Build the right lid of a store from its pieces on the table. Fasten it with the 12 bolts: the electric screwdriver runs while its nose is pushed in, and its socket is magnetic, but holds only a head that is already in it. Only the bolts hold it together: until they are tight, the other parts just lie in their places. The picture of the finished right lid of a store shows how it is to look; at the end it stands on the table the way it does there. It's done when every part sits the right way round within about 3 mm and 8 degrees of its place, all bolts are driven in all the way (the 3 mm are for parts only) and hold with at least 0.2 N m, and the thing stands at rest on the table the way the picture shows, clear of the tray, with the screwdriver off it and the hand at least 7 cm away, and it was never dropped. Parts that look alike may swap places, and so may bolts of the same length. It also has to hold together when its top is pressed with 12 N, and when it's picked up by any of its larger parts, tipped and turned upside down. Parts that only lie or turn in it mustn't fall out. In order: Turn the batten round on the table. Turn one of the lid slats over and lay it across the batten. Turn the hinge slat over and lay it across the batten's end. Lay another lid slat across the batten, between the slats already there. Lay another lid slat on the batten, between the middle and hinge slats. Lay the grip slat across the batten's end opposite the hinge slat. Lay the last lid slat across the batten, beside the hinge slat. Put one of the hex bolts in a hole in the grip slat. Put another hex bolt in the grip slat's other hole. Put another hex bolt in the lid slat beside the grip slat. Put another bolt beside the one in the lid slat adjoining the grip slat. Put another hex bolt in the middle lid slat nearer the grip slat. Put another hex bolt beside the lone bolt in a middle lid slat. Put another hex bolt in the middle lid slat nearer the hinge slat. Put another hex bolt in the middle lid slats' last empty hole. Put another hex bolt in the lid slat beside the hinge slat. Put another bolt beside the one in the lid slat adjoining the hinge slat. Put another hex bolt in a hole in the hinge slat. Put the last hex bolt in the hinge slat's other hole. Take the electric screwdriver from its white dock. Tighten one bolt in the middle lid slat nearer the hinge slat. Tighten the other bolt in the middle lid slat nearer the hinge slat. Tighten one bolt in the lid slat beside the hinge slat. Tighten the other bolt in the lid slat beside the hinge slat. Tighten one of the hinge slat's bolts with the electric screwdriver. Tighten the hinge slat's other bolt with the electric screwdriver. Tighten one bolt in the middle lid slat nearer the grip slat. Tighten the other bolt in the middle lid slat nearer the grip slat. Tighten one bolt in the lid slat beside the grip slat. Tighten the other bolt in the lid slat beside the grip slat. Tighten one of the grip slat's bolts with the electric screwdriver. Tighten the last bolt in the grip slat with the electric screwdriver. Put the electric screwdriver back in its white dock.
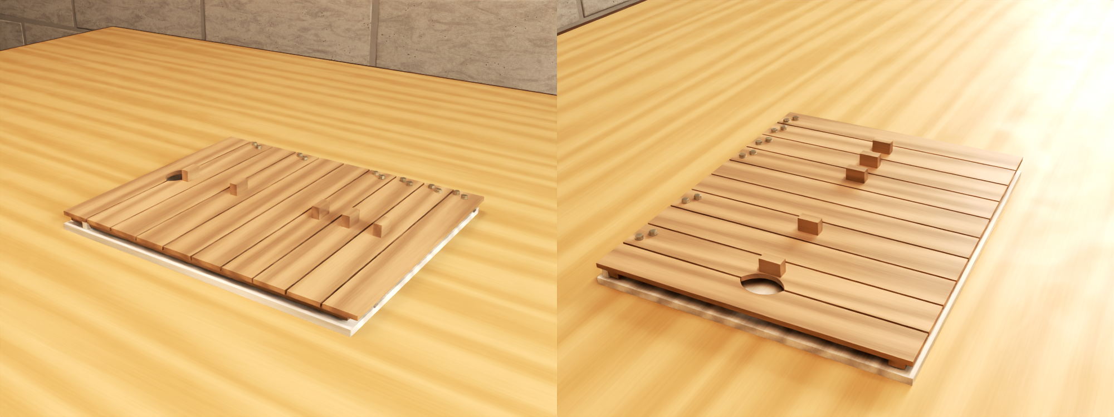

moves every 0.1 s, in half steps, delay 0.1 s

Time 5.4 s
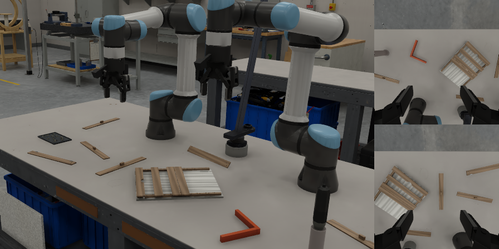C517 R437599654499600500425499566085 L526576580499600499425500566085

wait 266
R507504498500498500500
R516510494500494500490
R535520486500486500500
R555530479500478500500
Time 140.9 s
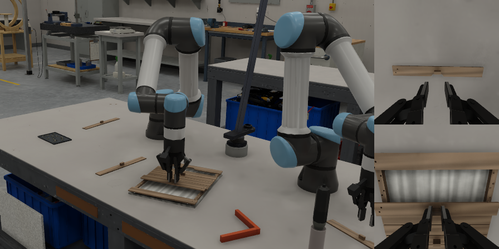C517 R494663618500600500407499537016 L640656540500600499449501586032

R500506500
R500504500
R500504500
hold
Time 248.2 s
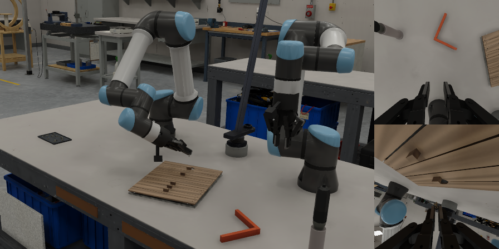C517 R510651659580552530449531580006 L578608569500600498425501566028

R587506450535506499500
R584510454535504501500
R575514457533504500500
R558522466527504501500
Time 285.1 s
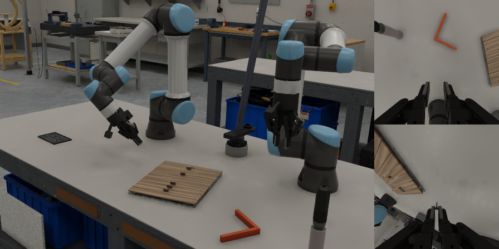C517 R460651683566575503447545572006 L578608569500600498425501566028

R589498451517502484500
R589500451517502484500
R591502451519500484500
R589504451520500487500
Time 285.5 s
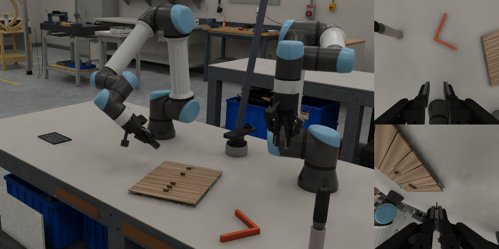C517 R480651672574566512452540578006 L578608569500600498425501566028

R590504449522500487500
R587502450520500487500
R587502450521500489500
R587504450523500491500
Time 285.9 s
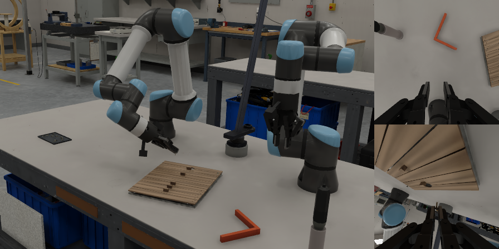C517 R499651661579557523453530583006 L578608569500600498425501566028

R587506450523500491500
R589506451525500492500
R589506451527500492500
R587510452526498494500
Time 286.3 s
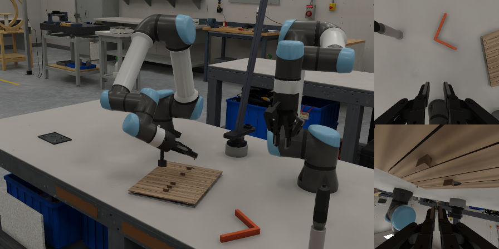C517 R518652651581548534454516587006 L578608569500600498425501566028

R582514455524498494500
R567520464518500494500
R546528475513500497500
R524532486
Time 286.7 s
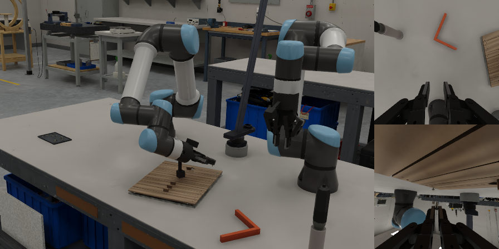C517 R531655644581541541452506588006 L578608569500600498425501566028

R510530494502502499500
R502520499
R500512500
R500506500
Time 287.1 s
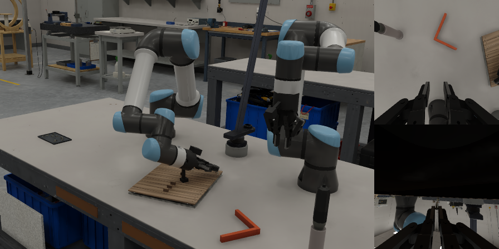C517 R534661642582539542453504588006 L578608569500600498425501566028

hold
R500500500
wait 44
R500502500
R498504499
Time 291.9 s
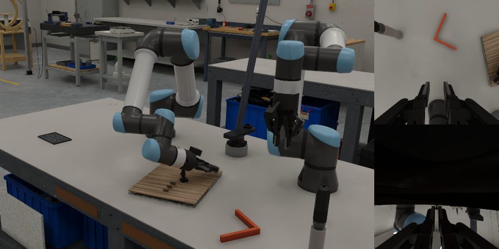C517 R534661642582540542453504588006 L578608569500600498425501566028

R498504499
R498504499
hold
hold
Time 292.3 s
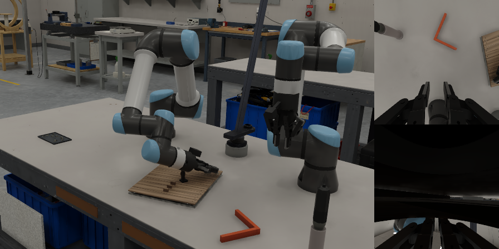C517 R533662642582540542453504588006 L578608569500600498425501566028

R500500500
R500502500
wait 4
R500502500
hold
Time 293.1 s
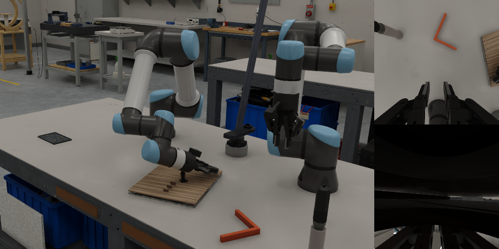C517 R533662642582540542453504588006 L578608569500600498425501566028

hold
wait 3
R501502502
hold
R500500500
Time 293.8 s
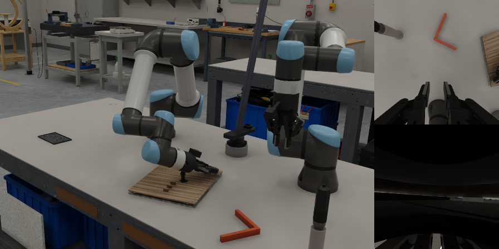C517 R533663643582540542453504588006 L578608569500600498425501566028

R501500498
R499502498
hold
hold
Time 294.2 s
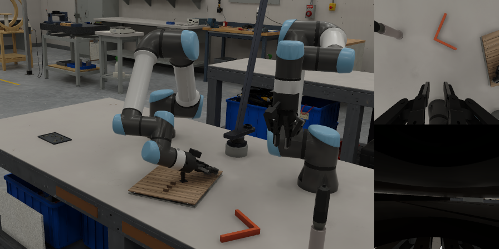C517 R533663642582540542453504588006 L578608569500600498425501566028

hold
hold
hold
hold
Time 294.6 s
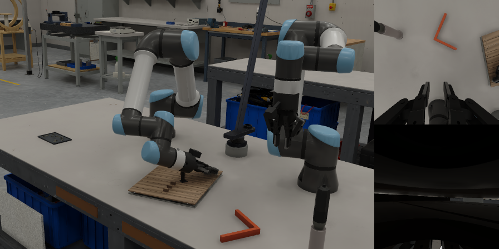C517 R533663642582540542453504588006 L578608569500600498425501566028

hold
hold
hold
hold
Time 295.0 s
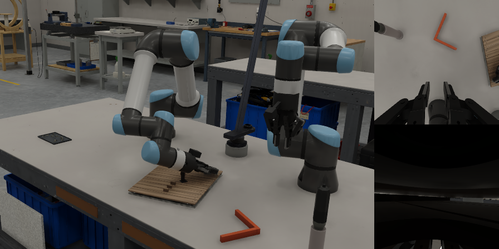C517 R533663642582540542453504588006 L578608569500600498425501566028

hold
hold
R502502501
hold
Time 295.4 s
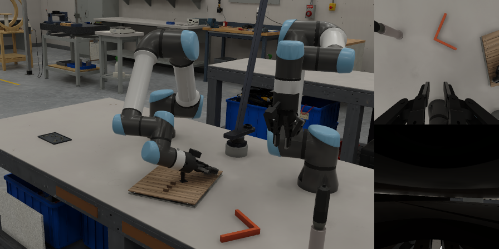C517 R533663642582540542453504588006 L578608569500600498425501566028

hold
hold
hold
hold
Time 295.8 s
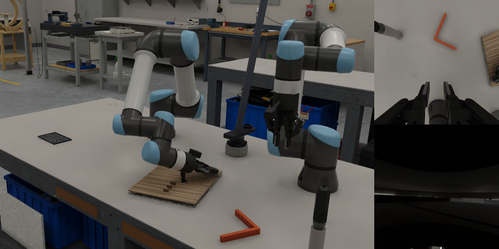C517 R533663642582540542453504588006 L578608569500600498425501566028

R500502500
hold
hold
hold
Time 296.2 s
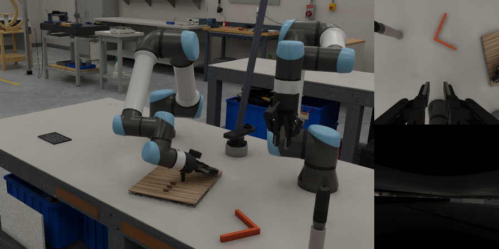C517 R533664642582540542453504588006 L578608569500600498425501566028

hold
hold
hold
hold
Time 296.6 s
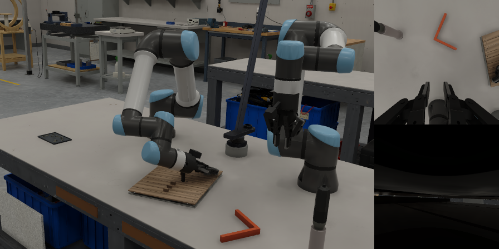C517 R533664642582540542453504588006 L578608569500600498425501566028

hold
hold
hold
R500500500500500500514
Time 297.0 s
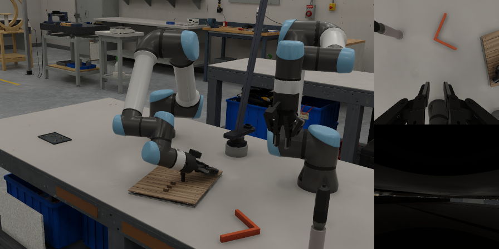C517 R533664642582540542453504588006 L578608569500600498425501566028

R500500500500500500508
hold
hold
hold
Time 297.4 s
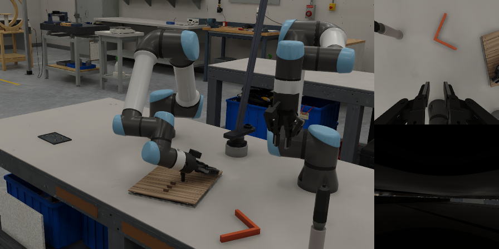C517 R533664642582540542453504588014 L578608569500600498425501566028

R500494500
R500488500
R498474501
R495460503501500502496
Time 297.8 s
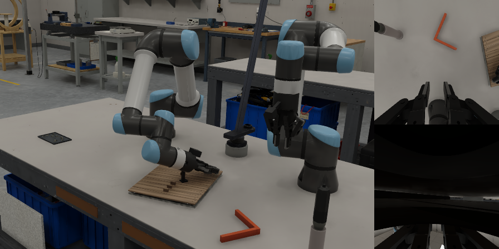C517 R533661643582540542453504588014 L578608569500600498425501566028

R481454510503504505500
R462458521502508507500
R442470534505514512500
R427482543507518514500
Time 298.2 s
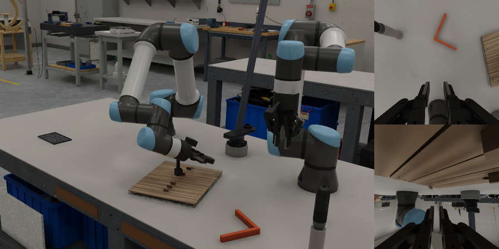C517 R525652647582544537459500591010 L578608569500600498425501566028

R418492547508520517500
R417496549508518518500
R417496551510520519500
R416496553510522517500
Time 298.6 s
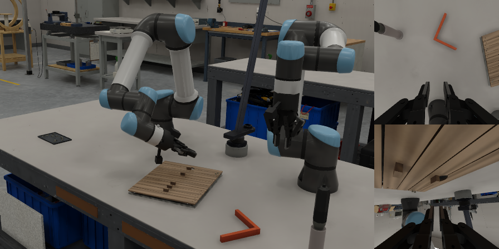C517 R508651658581552527474490596010 L578608569500600498425501566028

R416496553510522519500
R419496551510522519500
R417496549511522519500
R415498548511522519500
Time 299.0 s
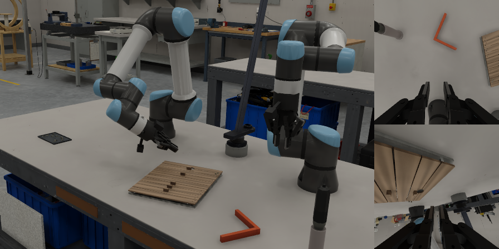C517 R492650668579559518492482598010 L578608569500600498425501566028

R415498550512522518500
R414498552512524518500
R415500550512526518500
R415502550512526518500
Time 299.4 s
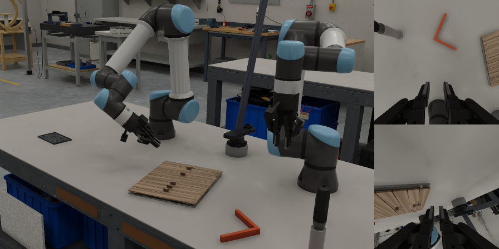C517 R473649679573568509513474596010 L578608569500600498425501566028

R415502550514526518500
R413502550514528518500
R413502550514528518500
R413502550514528518500
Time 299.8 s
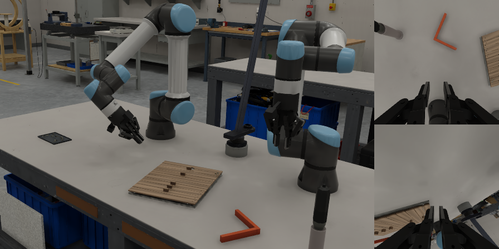C517 R455650690565576500537468587010 L578608569500600498425501566028

R410504551514528518500
R411504549514530516500
R410502551514532516500
R413502550514530516500
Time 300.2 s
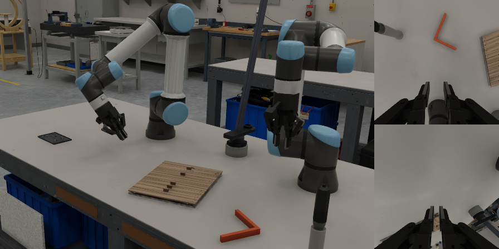C517 R436650701556583494559466573010 L578608569500600498425501566028

R410504551516532517500
R412504552517532515500
R413504550515532514500
R413506550515534514500
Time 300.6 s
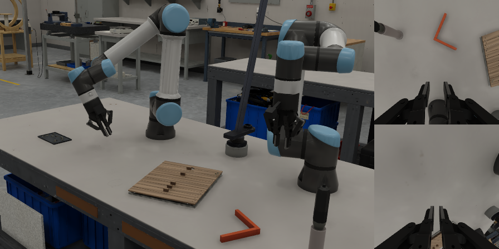C517 R417651713545589491578466552010 L578608569500600498425501566028

R410506553515536514500
R412506554514534516500
R412506554514534516500
R412508552515536514500
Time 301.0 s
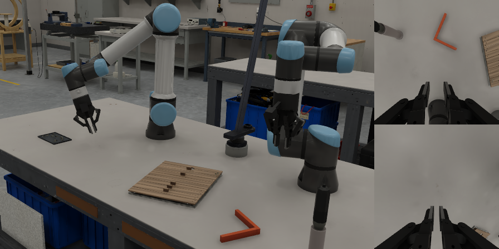C517 R396652726531595490593472523010 L578608569500600498425501566028

R413510550515538512500
R415510550515538514500
R414510552515538514500
R414510552515536514500
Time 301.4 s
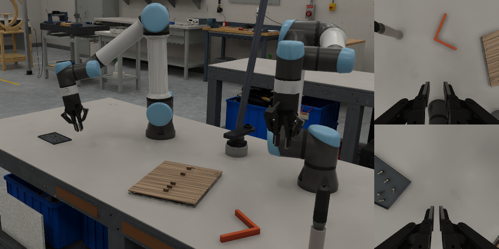C517 R380654736521597492598479496010 L578608569500600498425501566028

R415512550515538514500
R413512550515538514500
R413514550515538514500
R415514550513538514500
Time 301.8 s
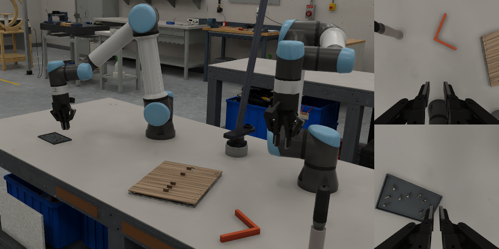C517 R361656747510599498594490467010 L578608569500600498425501566028

R425516543512534511500
R442520534510526509500
R462520521507516506500
R481516510503508505500
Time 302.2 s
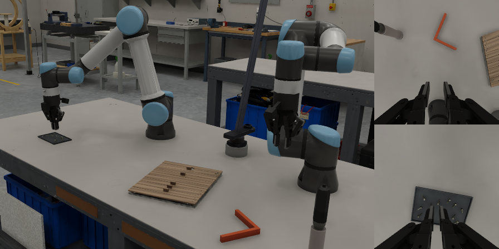C517 R346661756504600504583499445010 L578608569500600498425501566028

R493508502
hold
hold
hold
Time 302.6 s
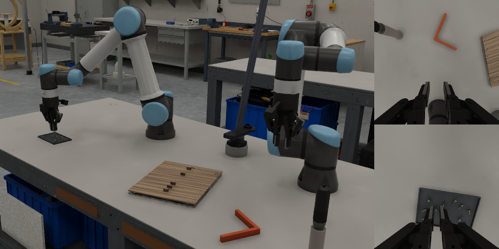C517 R346662756503600505583500444010 L578608569500600498425501566028

hold
hold
hold
hold
